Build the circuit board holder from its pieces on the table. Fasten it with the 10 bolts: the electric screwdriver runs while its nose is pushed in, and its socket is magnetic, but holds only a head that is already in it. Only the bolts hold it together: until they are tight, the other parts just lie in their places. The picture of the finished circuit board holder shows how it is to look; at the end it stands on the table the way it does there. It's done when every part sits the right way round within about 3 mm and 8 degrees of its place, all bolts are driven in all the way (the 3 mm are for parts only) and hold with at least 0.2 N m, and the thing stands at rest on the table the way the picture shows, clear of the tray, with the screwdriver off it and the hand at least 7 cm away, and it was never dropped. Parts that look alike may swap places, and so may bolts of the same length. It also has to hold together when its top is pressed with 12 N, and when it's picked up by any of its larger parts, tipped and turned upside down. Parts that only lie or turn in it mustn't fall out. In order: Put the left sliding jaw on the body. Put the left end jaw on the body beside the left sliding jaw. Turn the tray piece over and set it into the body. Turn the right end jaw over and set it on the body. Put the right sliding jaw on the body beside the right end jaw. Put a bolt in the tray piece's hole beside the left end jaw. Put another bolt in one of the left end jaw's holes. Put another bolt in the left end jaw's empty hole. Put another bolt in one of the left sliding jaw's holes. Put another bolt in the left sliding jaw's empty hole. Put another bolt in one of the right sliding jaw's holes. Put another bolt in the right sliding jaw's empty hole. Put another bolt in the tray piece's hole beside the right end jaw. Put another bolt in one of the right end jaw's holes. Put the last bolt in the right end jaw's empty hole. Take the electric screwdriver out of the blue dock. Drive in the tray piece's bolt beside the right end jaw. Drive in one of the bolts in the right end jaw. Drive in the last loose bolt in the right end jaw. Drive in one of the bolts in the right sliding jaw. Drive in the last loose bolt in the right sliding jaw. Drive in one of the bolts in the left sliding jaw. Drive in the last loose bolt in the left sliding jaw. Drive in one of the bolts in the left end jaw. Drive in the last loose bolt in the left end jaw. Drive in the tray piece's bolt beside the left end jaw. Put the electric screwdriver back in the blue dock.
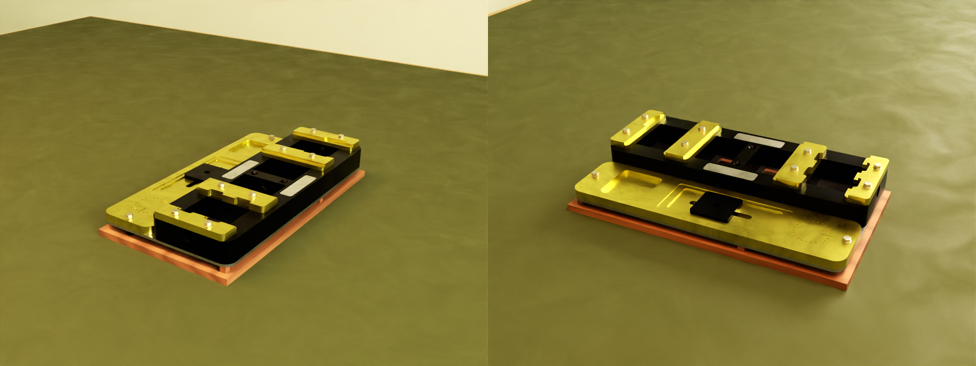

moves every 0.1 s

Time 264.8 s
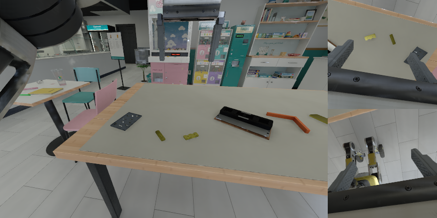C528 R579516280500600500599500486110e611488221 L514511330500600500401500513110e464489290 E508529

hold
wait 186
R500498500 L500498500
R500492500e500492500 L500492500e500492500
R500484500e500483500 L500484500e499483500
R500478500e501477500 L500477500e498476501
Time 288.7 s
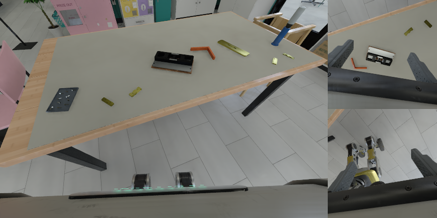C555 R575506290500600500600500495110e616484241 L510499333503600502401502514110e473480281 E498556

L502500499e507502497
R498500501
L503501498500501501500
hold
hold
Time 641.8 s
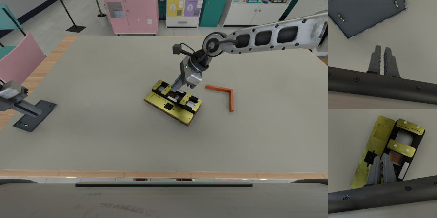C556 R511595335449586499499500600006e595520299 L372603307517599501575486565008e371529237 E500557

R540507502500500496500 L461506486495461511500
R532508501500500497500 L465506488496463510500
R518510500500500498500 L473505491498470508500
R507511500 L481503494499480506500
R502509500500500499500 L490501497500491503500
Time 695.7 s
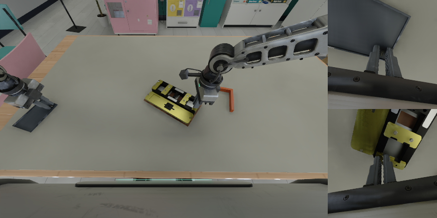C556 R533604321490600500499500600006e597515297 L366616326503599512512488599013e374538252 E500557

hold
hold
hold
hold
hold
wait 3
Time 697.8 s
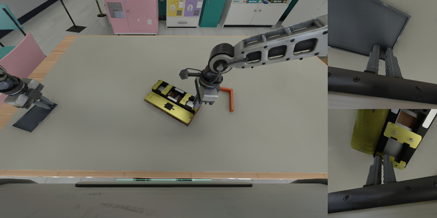C556 R533604321490600500499500600006e597515297 L366616326503599512512488599013e374538252 E500557

R501501499e499497500
hold
hold
hold
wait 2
R499500499
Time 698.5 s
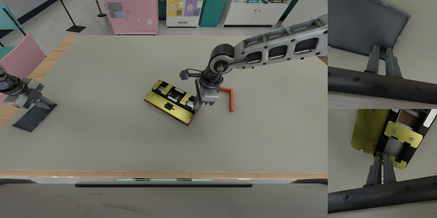C556 R533604321490600500499500600006e596514297 L366616326503599512512488599013e374538252 E500557

R499501500
R500501500
hold
R500501500
R500502501
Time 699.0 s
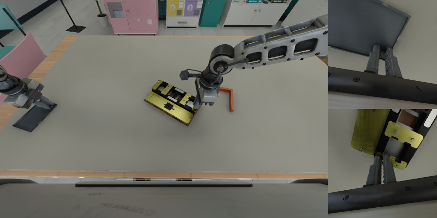C556 R533604320490600500499500600006e596514297 L366616326503599512512488599013e374538252 E500557

hold
hold
hold
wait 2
L501501501500500499497
L501501501500500499508
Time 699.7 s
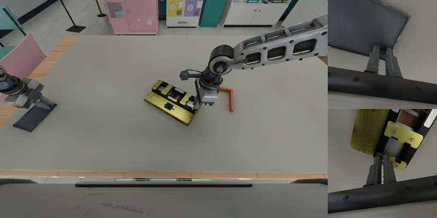C556 R533605321490600500499500600006e596515297 L366616326503599512512488599012e374538252 E500557

L501502501500500500508
L500502500500500500497
hold
L500502499500500500500
hold
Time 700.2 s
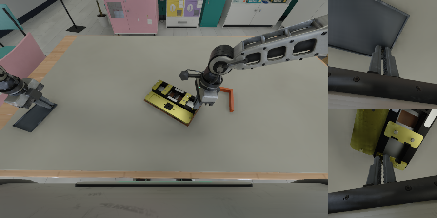C556 R533605321490600500499500600006e596515297 L366616326503599512512487599006e374538252 E500557

L500500499
L500497499
L498494499
L497494500
L495497499
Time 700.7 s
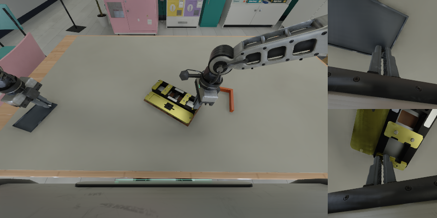C556 R533605321490600500499500600006e596515297 L365614326503599512512488599006e374538251 E500557

L493499499
L493501499
L495503499
L497504500
L499504499
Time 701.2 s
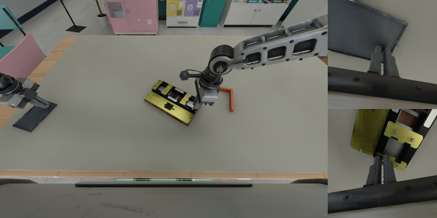C556 R533605321490600500499500600006e596515297 L363615325503599512512488599006e374538252 E500557

L500503499
L499502500500500500505
hold
L500501500
L503500499498500501500
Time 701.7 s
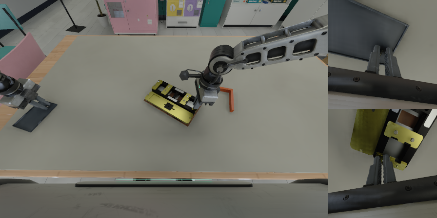C556 R533605321490600500499500600006e596515297 L362616325503599512512488599011e374538252 E500557

L506500498495500502500
L508500499493500502500
L508500499492500502500
L505501499494500502500
hold
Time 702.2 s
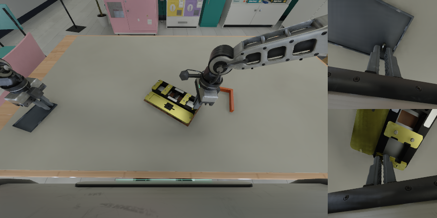C556 R533605321490600499499500600006e596515297 L366616325500600500512500599011e375539256 E500557

L500502499
L500503500
hold
hold
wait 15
R500500500500500500505 L500502500500500500497
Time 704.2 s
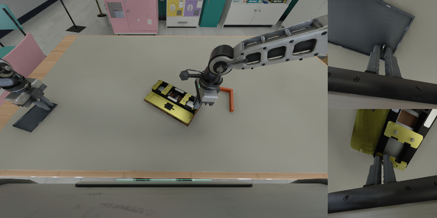C556 R533605321490600500499500600006e596515297 L366617325500600500512500599011e375540256 E500557

R500502500
R500503500
R499503500 L501502501500500500497
R499502500
R500501500 L500502500
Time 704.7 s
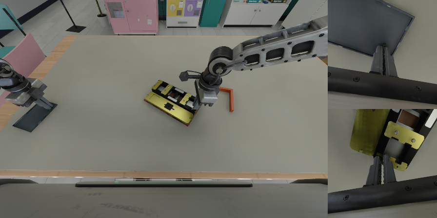C556 R533606321490600500499500600006e596515297 L366617325500600500512500599002e375540256 E500557

R500501500500500500515
R500500500500500500506 L500502500500500500497
R500500500500500500495
hold
R500500500500500500497 L500502500500500500505
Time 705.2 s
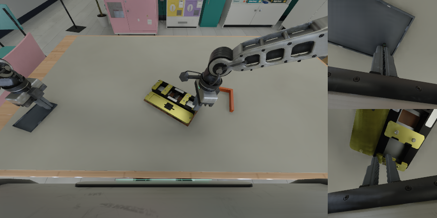C556 R533606320490600500499500600015e596515297 L366617325500600500512500599002e375540256 E500557

hold
L500500500
L500489500
R499498500 L502477500500502499500
R498489500 L510472501501510497500
